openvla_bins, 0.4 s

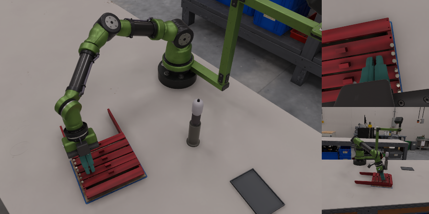R -224 191 988, 16 87 47, -89 34 -31, 5. Camera 910, 0 -68 -73

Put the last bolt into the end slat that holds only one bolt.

128 127 127 128 128 128 0
